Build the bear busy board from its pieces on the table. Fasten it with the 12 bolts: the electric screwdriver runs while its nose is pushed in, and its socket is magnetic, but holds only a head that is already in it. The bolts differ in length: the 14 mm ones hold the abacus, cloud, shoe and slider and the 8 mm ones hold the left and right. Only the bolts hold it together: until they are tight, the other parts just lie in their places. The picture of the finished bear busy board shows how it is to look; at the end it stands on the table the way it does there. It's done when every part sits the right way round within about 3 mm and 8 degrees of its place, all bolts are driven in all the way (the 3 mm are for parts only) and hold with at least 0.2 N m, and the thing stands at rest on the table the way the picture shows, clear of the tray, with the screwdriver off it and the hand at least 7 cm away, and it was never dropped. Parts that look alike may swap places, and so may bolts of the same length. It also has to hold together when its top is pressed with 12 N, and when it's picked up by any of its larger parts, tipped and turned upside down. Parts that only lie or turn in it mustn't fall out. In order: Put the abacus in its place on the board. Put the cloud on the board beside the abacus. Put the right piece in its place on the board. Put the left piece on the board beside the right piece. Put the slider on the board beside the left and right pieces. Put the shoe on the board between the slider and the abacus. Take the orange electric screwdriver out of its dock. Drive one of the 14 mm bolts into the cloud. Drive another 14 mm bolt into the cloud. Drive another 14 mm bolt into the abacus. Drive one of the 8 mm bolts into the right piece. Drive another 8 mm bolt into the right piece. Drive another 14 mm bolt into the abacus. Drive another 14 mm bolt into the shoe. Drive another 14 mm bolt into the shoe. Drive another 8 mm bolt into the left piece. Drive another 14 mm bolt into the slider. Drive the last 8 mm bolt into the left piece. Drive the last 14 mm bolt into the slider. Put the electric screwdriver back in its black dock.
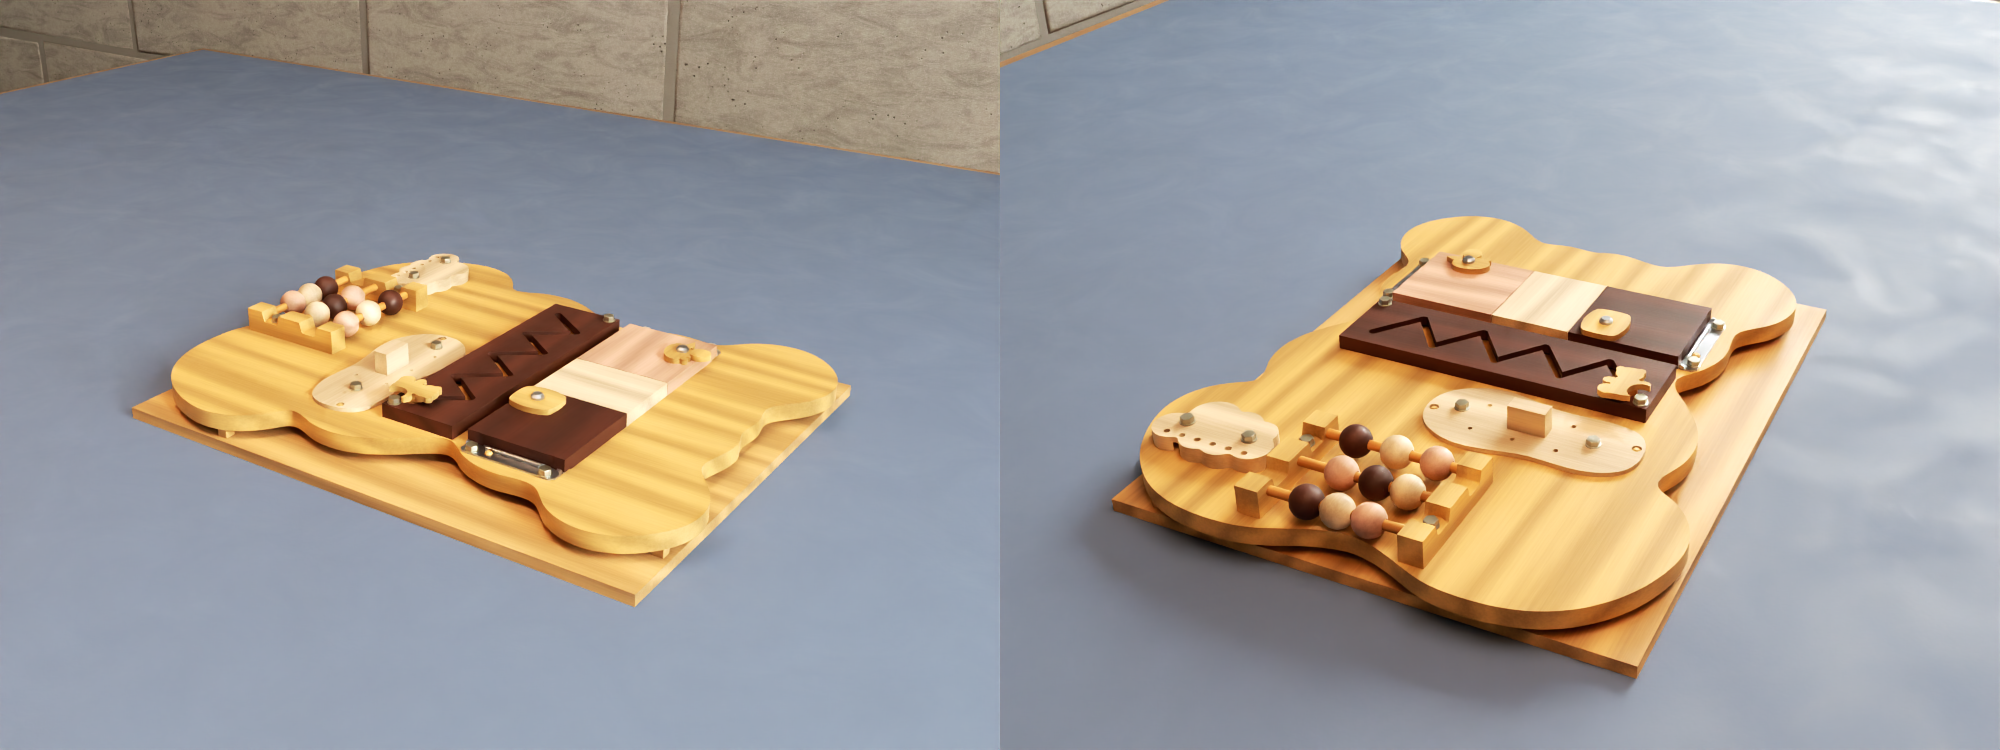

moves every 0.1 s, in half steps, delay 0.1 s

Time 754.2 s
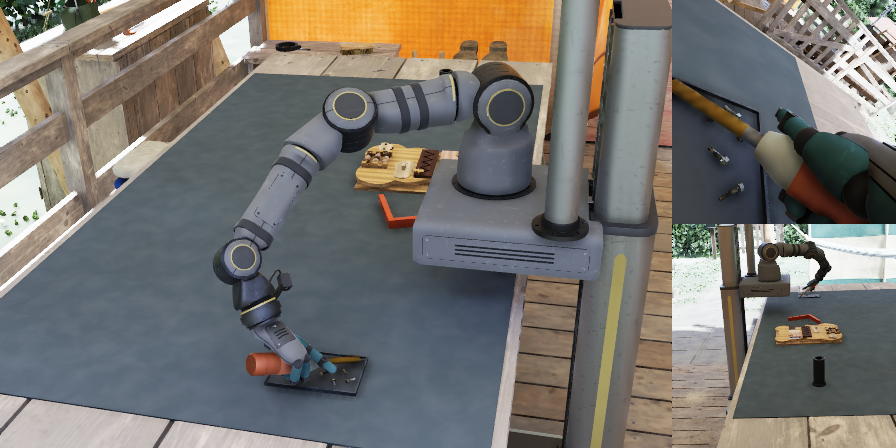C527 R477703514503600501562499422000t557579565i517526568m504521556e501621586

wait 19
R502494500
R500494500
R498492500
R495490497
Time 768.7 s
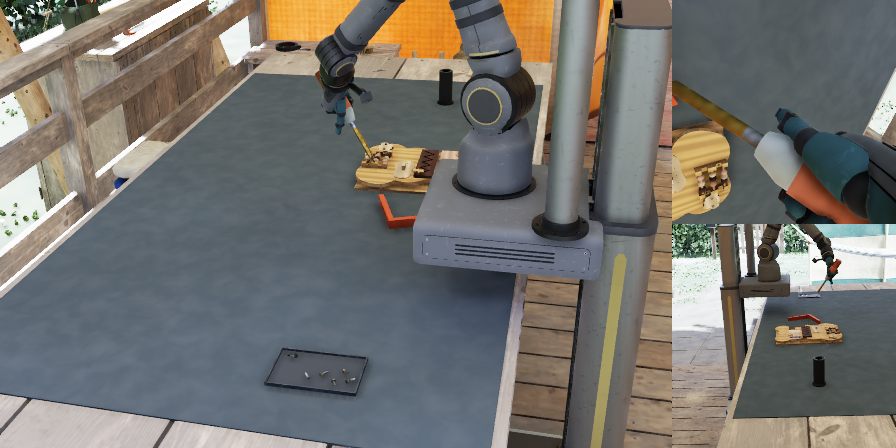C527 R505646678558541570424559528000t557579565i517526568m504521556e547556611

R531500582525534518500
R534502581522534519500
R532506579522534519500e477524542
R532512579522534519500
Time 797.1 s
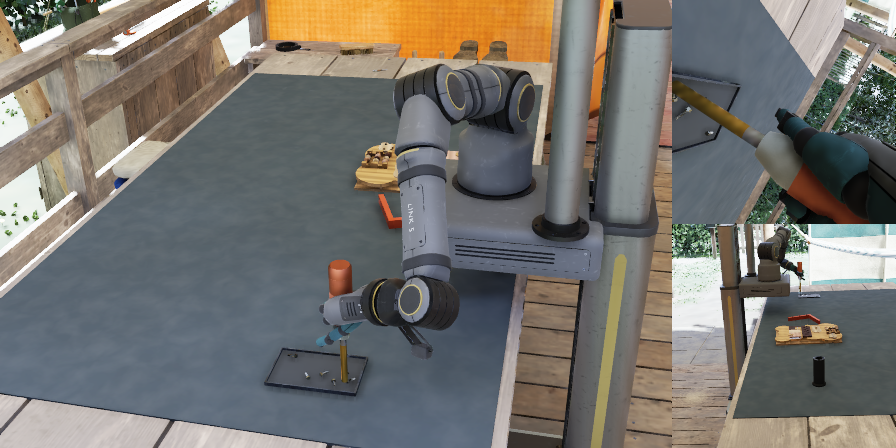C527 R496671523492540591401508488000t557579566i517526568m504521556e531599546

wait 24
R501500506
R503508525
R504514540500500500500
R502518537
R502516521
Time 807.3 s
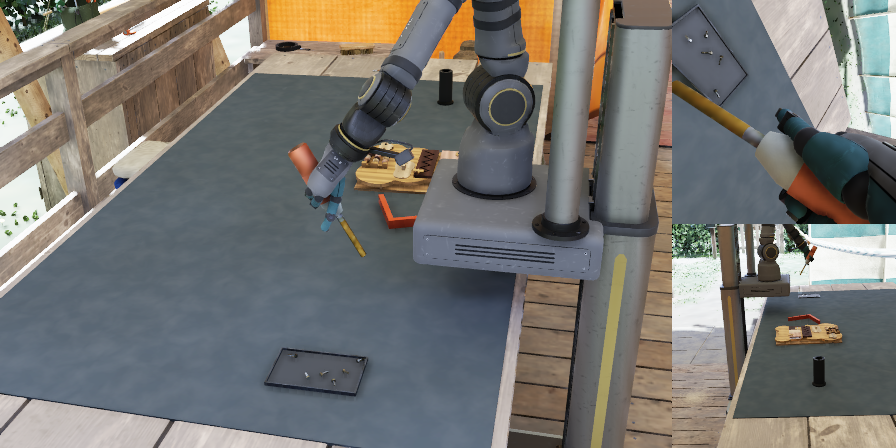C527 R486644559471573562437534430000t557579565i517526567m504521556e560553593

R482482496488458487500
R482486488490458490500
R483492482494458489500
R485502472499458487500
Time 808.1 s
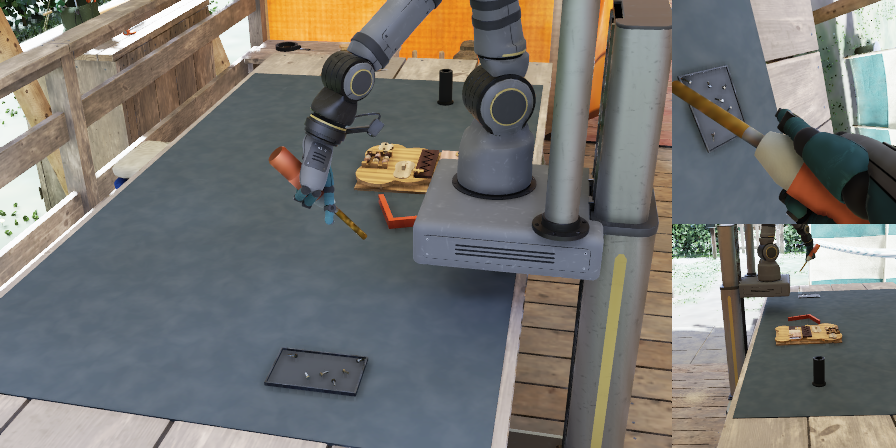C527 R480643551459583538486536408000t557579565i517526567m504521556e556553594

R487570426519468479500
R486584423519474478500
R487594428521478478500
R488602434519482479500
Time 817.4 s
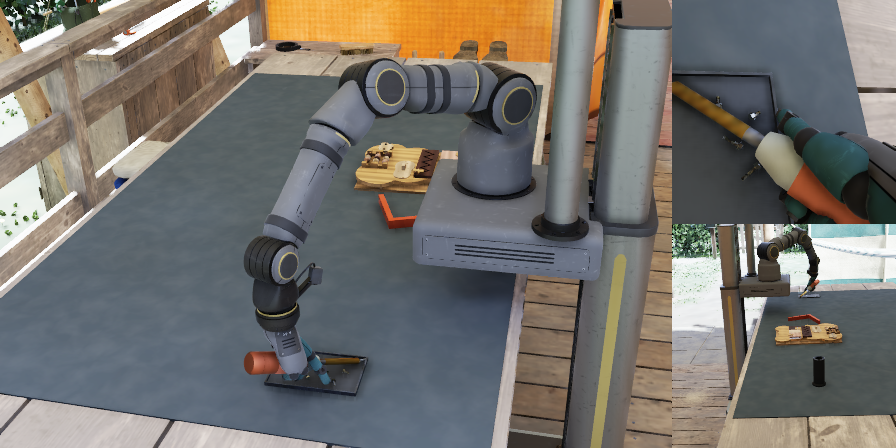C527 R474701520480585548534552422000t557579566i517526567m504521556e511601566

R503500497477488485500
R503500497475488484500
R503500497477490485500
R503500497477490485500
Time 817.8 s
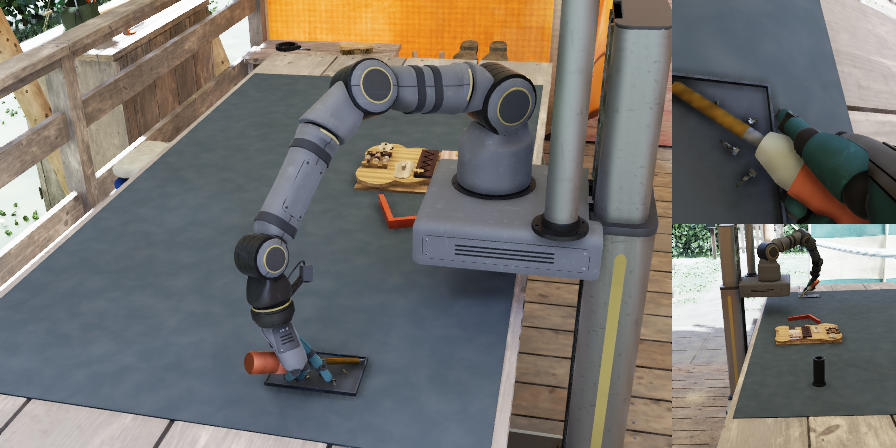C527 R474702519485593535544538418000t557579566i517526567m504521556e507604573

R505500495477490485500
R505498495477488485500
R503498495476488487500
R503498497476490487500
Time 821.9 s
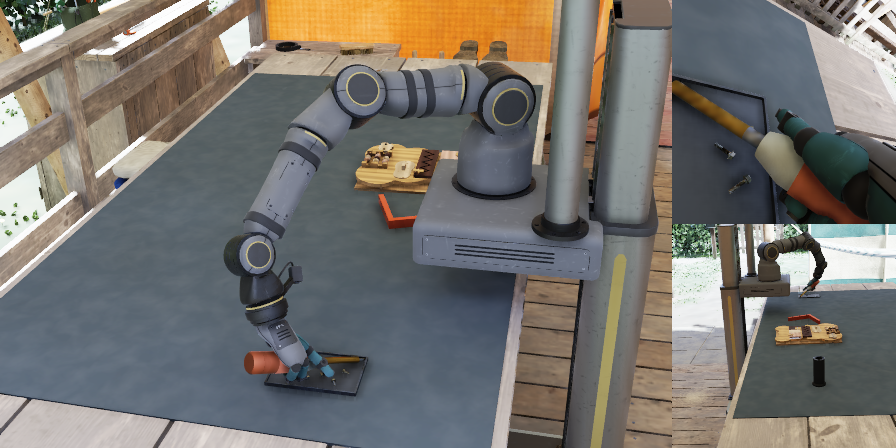C527 R475703517492597521552522417000t557579566i517526567m504521556e504609579

R498492508521510515500
R498492508521510515500
R498492508521512515500
R499494506523510515500
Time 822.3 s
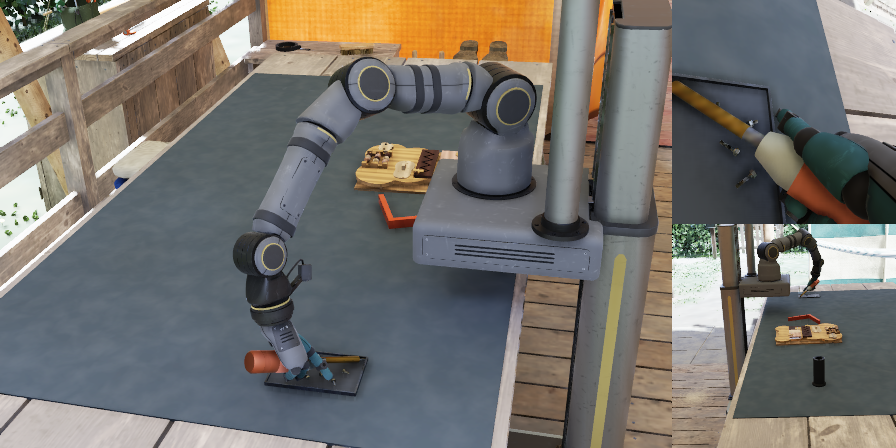C527 R474702519485592535543538418000t557579566i517526567m504521556e507604573

R499492506523510515500
R499492506521510515500
R498492508521510515500
R499492506518510512500
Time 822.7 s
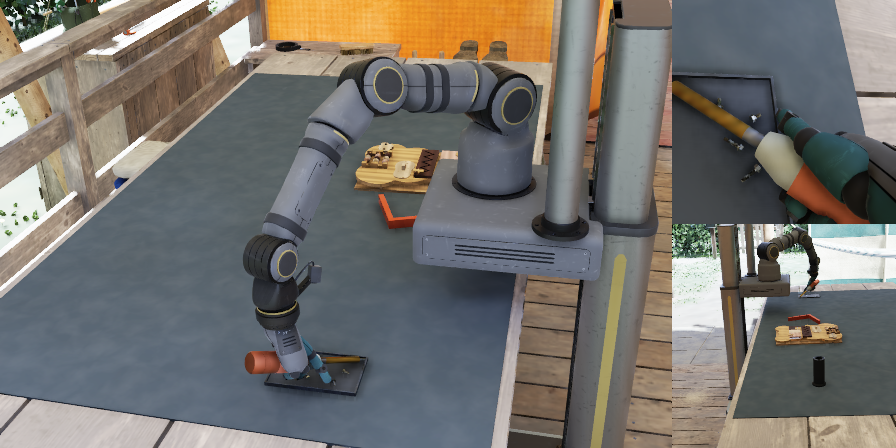C527 R474701521479585549534553422000t557579566i517526567m504521556e511601567

hold
hold
hold
hold
hold
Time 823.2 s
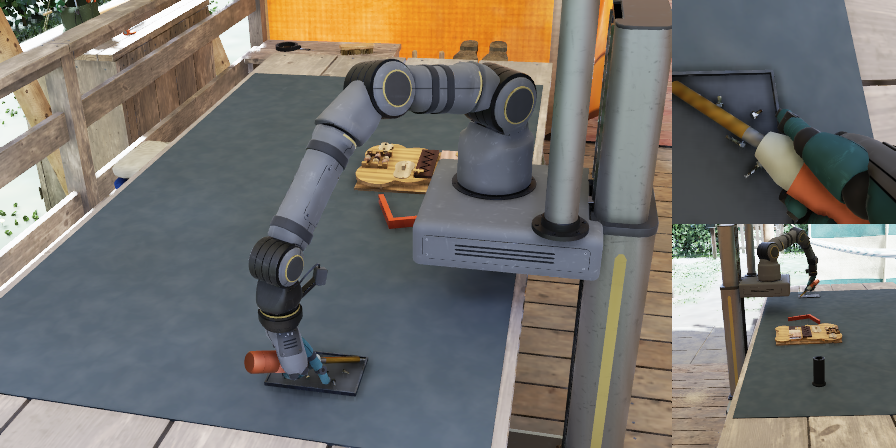C527 R474700521478580556528560425000t557579566i517526567m504521556e513600563

hold
hold
hold
hold
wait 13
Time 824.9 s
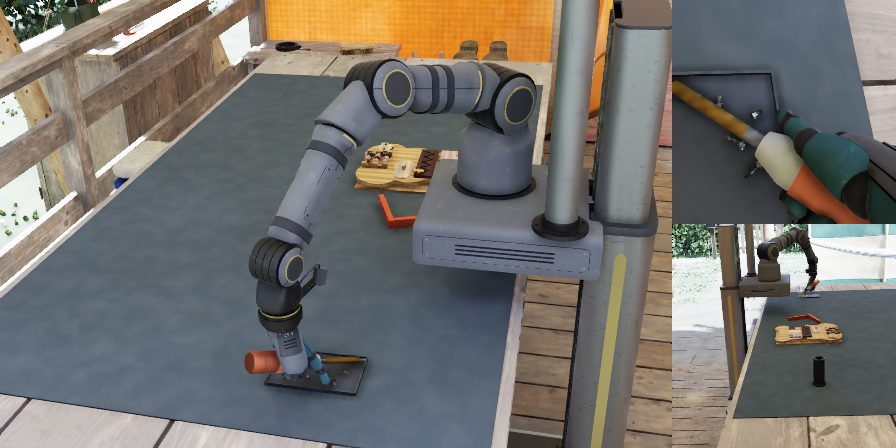C527 R474700521478580556529560425000t557579566i517526567m504521556e513600563

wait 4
R498496500
R496494499
R495492497
R493486496
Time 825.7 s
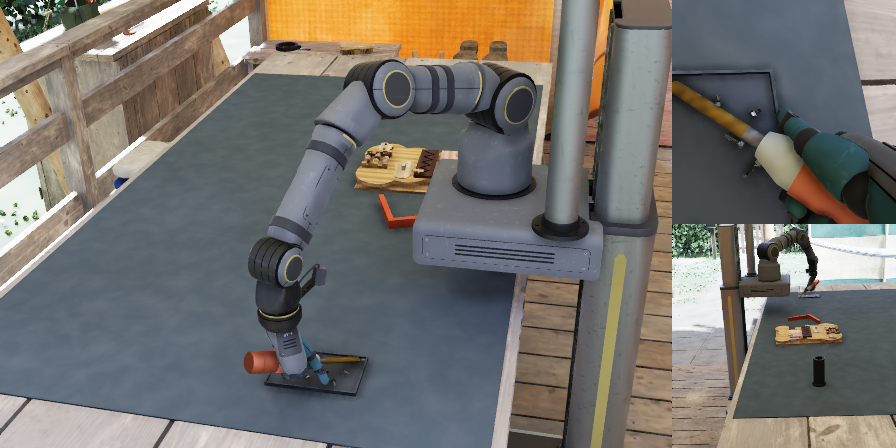C527 R473700521478580556529560425000t557579566i517526567m504521556e513601563

R495476495
R501448494
R509428494
R509440496
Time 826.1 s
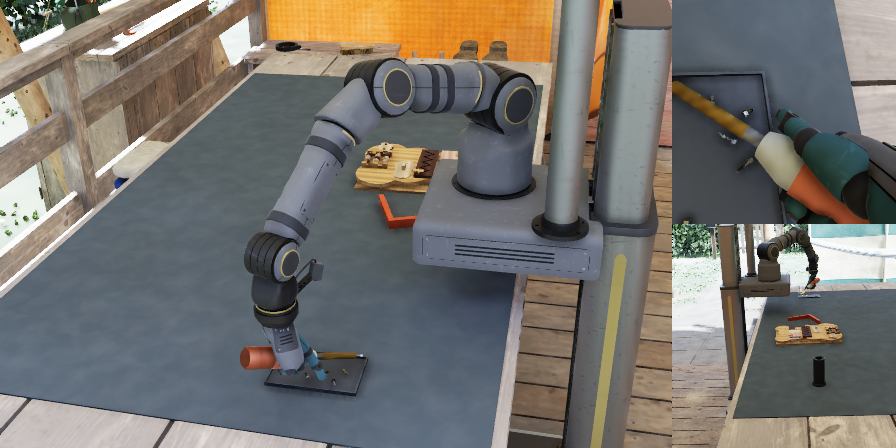C527 R472696520478580556529560425000t557579566i517526567m504521556e514599563

hold
hold
hold
hold
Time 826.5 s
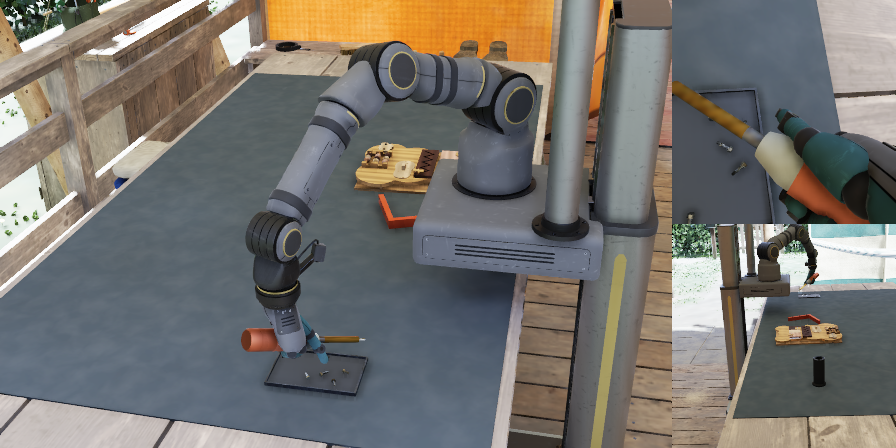C527 R474689519478580555529560425000t557579566i517526567m504521556e515594564

hold
hold
hold
hold
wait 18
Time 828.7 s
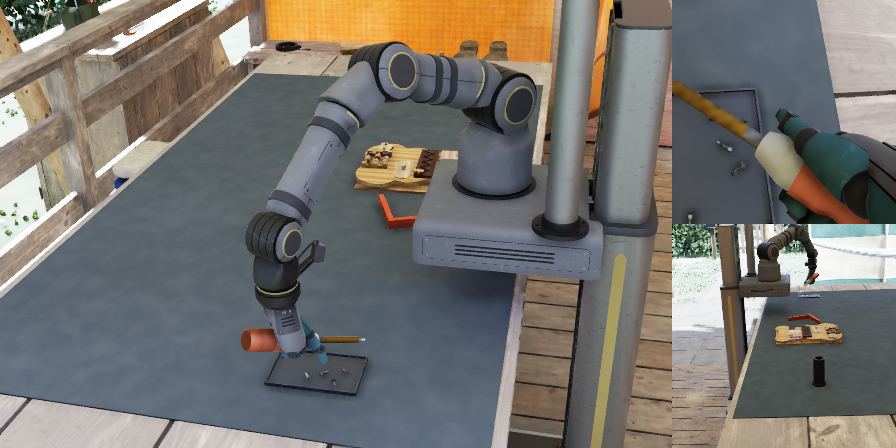C527 R474689519478580556529560425000t557579566i517526567m504521556e515594564

hold
hold
hold
hold
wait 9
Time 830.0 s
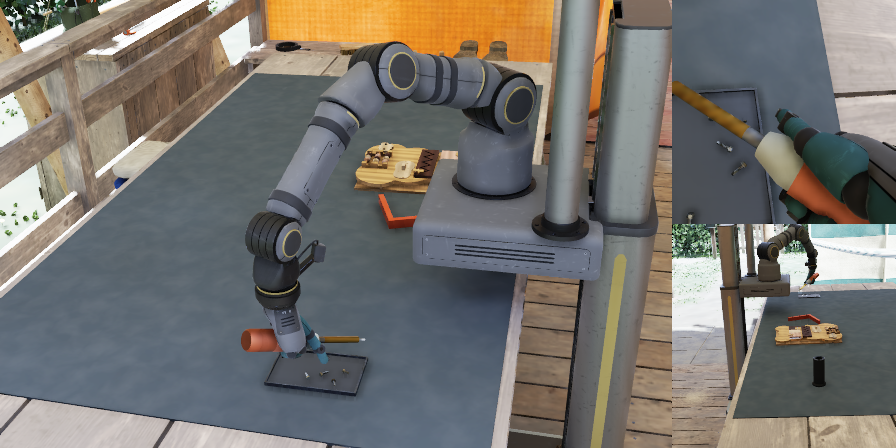C527 R474689519478580556529560425000t557579566i517526567m504521556e515594564

hold
hold
hold
hold
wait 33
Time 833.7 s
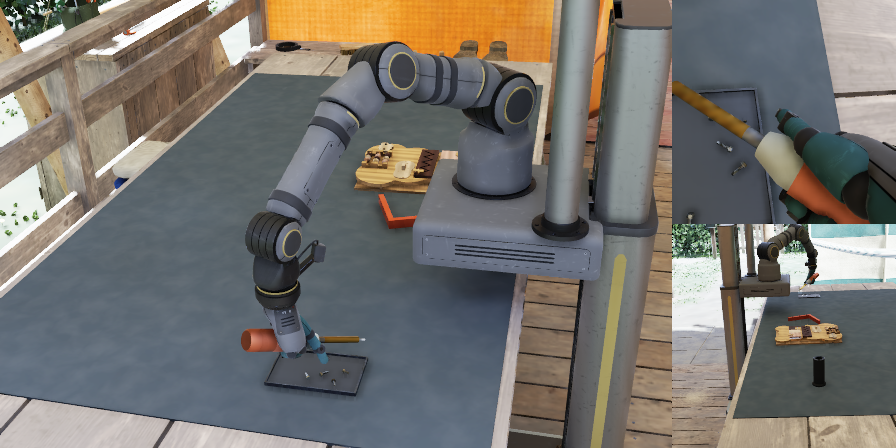C527 R474689519478580556529560425000t557579566i517526567m504521556e515594564

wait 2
R501496506
R501490545495512497500
R499484590489526494500
R496476622485536493500
R499474631483538492500
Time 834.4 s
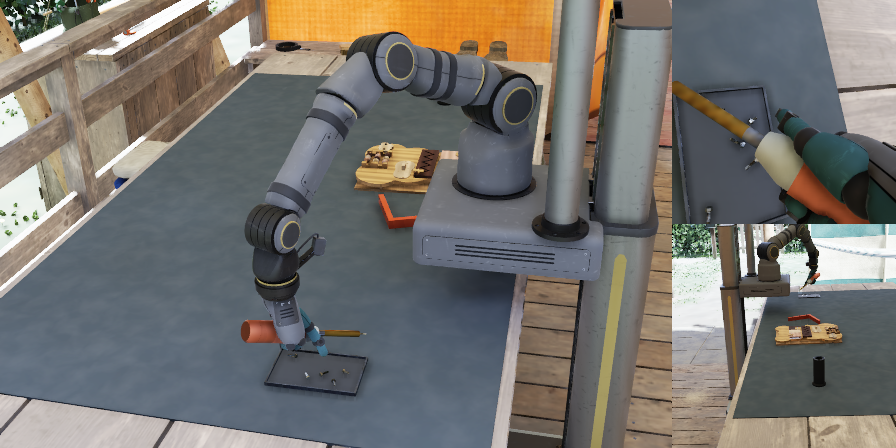C527 R474688526483582555524557422000t557579566i517526567m504521556e514590569

R503470631485538495500
R504470632487538495500
R508472633489538496500
R513476632491540496500
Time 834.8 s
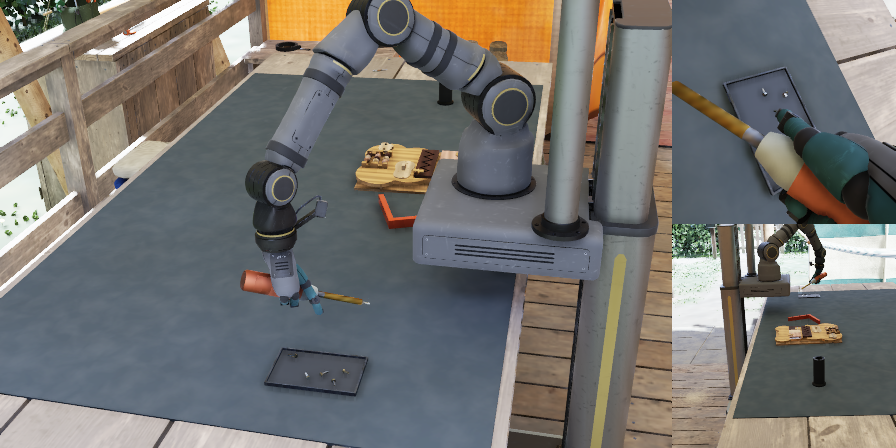C527 R474684549497587549506549413000t557579566i517526567m504521556e516577586

R519482633492540498500
R522486634492538498500
R524488634494538499500
R525486632496538499500
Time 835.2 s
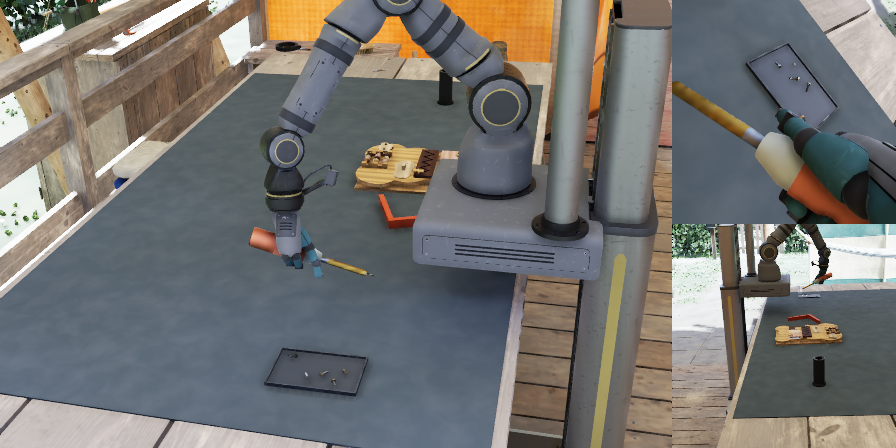C527 R478680573510590543485544411000t557579566i517526567m504521556e521569601

R526486628500536502500
R528484625502536502500
R532484626502536502500
R534484626503534503500
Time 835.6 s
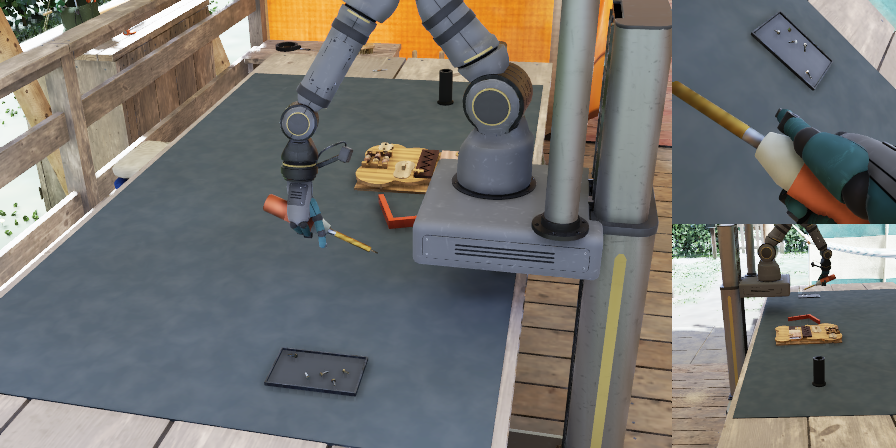C527 R483678597518591538464542417000t557579566i517526567m504521556e530564611

R536484626505534505500
R537484624507534506500
R539482625511532506500
R541480625513532507500
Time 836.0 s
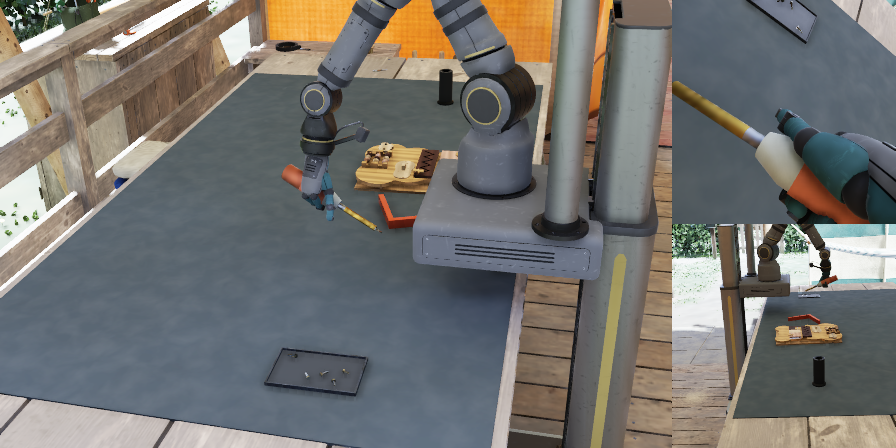C527 R490676619524590535446543428000t557579566i517526567m504521556e538561617

R541478621515530507500
R541476621517530508500
R542476619519528508500
R544474620520528510500
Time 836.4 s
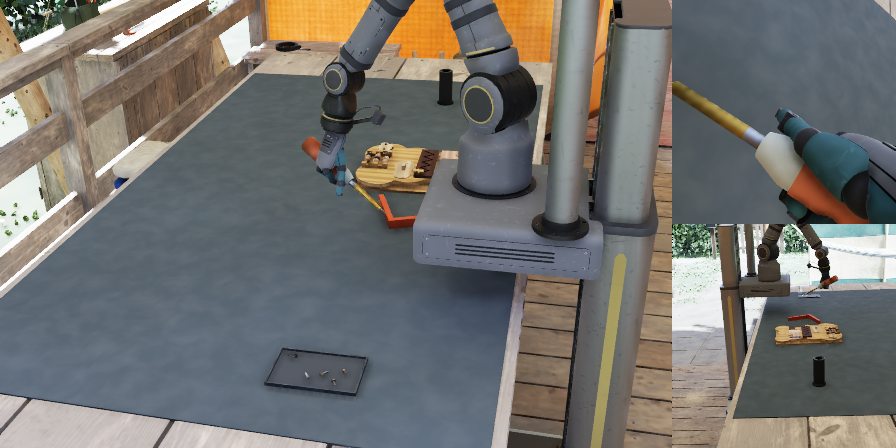C527 R498672642527589538431545443000t557579566i517526567m504521556e545559618

R546472620522526511500
R548470619526526512500
R549468615528526512500
R549468613530528513500
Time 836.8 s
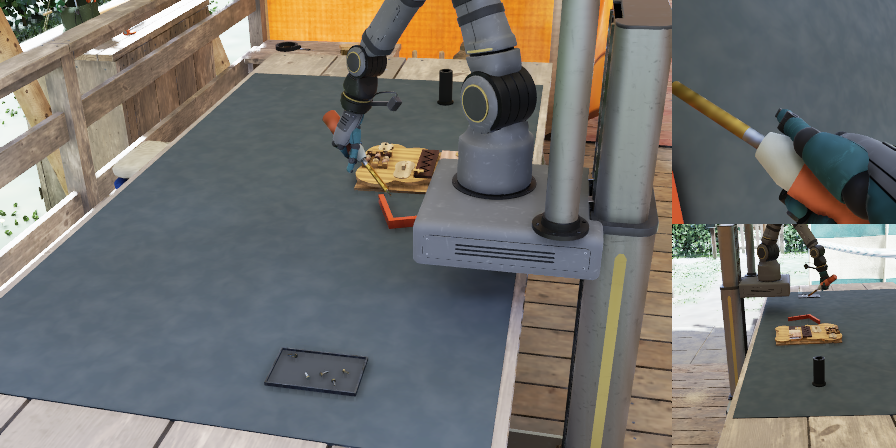C527 R506668664528585545420546463000t557579566i517526567m504521556e551557619

R550468611532528513500
R548468610534526513500
R549468607536526514500
R548470598538526514500
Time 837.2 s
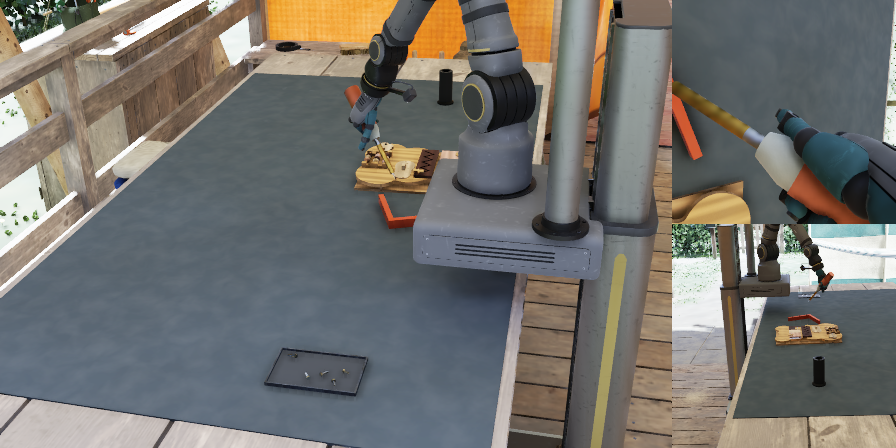C527 R516662684530577555412545486000t557579566i517526567m504521556e554557620

R546474590538526514500
R546478583536528512500
R544484579536528512500
R543488575534528511500e494516529
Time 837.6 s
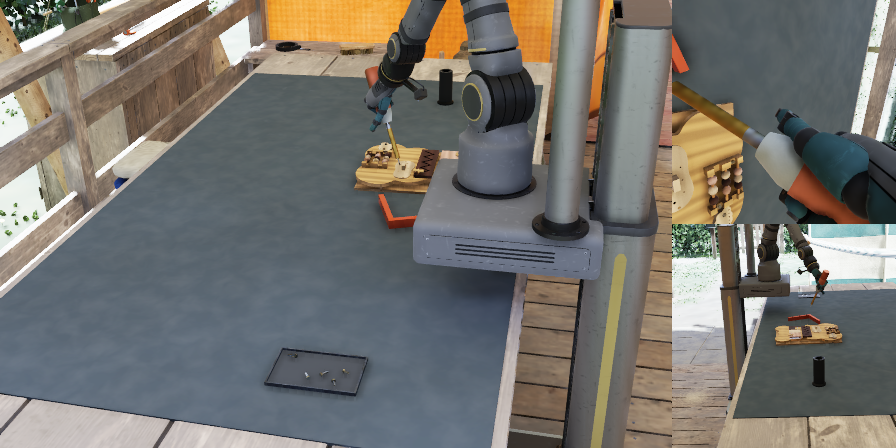C527 R525657702535566566408537511000t557579566i517526567m504521556e555557622

R544498573534528511500
R542506570534530511500
R538516570534530511500
R535520567532532511500
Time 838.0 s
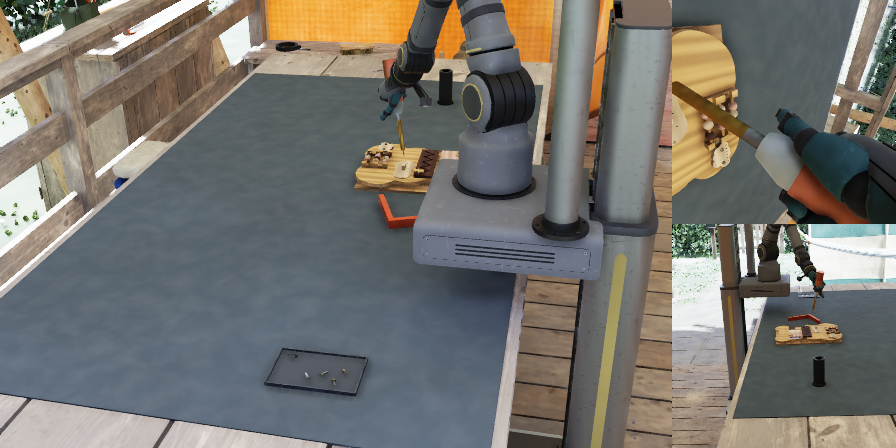C527 R534657715544554572410526535000t557579566i517526567m504521556e553561629

R532524562528530510500
R529526553527528510500
R520534539519522506500
R511540525514514503500
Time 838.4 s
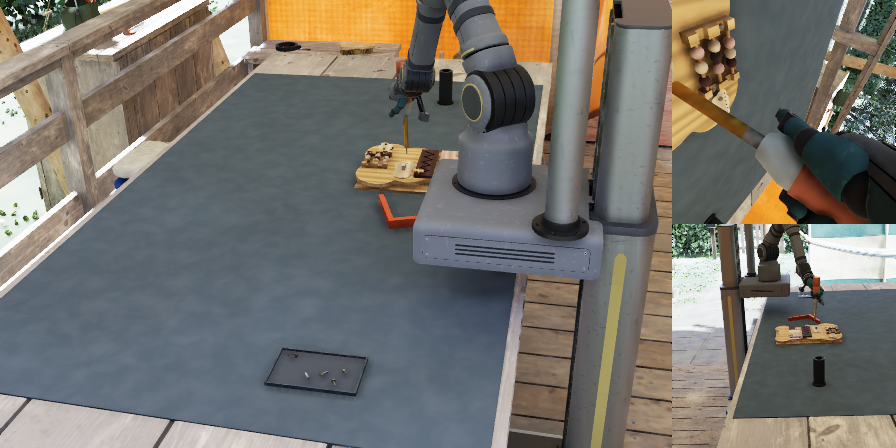C527 R542661727555544571418512556000t557579566i517526567m504521556e549569639

R501532513
hold
R496504499500500502500
hold
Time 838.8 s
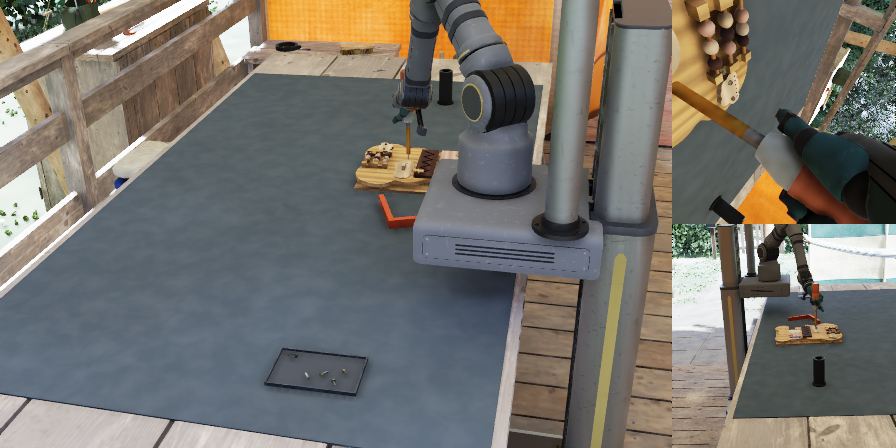C527 R544666730559540570422508561000t557579566i517526567m504521556e546575644

hold
hold
hold
hold
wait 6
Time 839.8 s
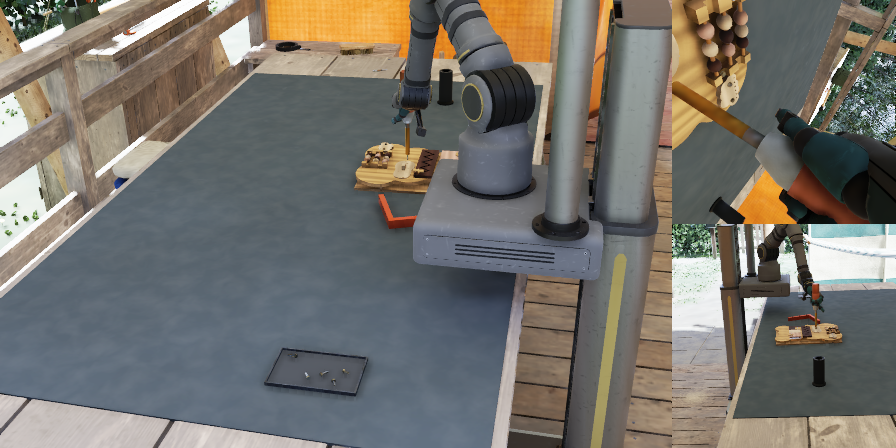C527 R543667730559540570421508561000t557579566i517526567m504521556e546575644

hold
hold
hold
hold
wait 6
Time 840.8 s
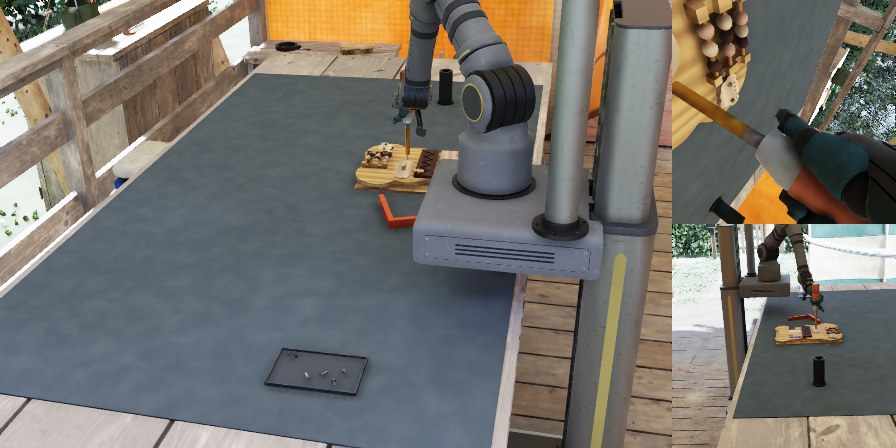C527 R543667730559540570421508561000t557579566i517526567m504521556e546575644

hold
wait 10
R500500500
R500504500
R498506500
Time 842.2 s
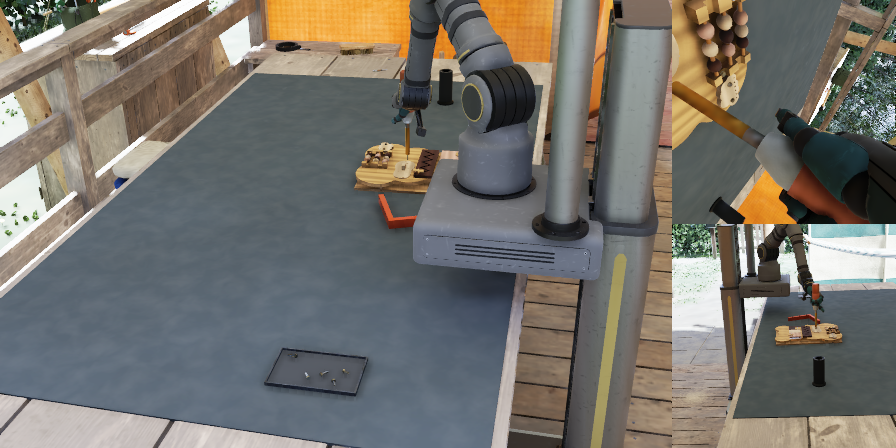C527 R543667730559540570421508561000t557579566i517526567m504521556e546575644

R498508500500500502500
R498508500
R498510500e506508509
R498508500
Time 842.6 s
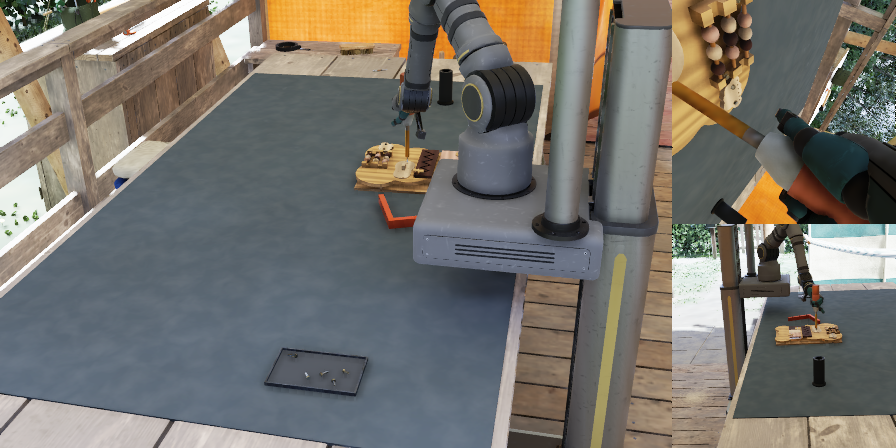C527 R543668730559541570421507561000t557579566i517526567m504521556e545577645

R500510498
R500498500
R500496500
hold
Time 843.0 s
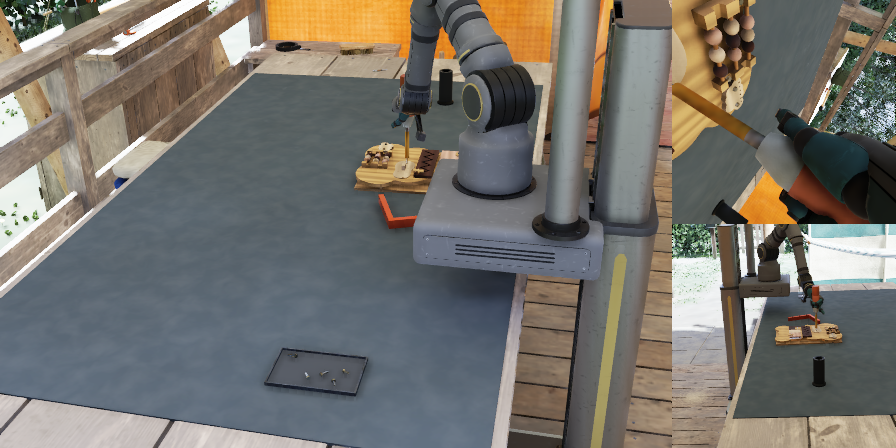C527 R543669730558541570421507561000t557579566i517526567m504521555e546577646

hold
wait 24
R498500498
R498504498
R498506498
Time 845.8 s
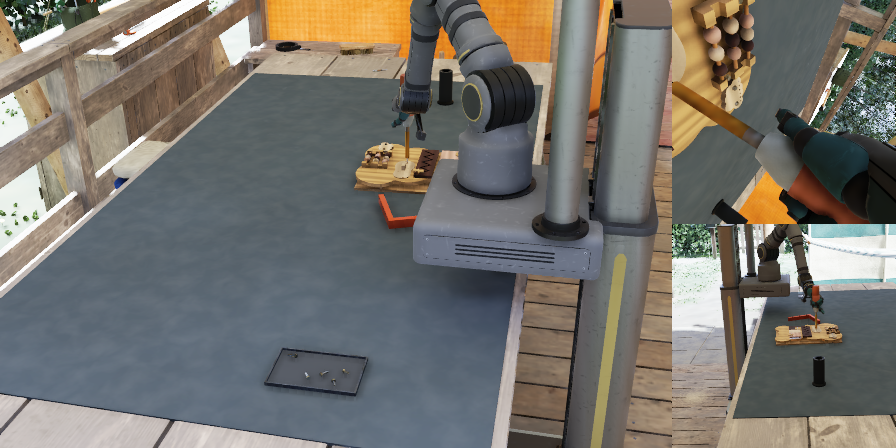C527 R543669730559540570421507561000t557579566i517526567m504521555e546577646

hold
R498502498
hold
R499500496
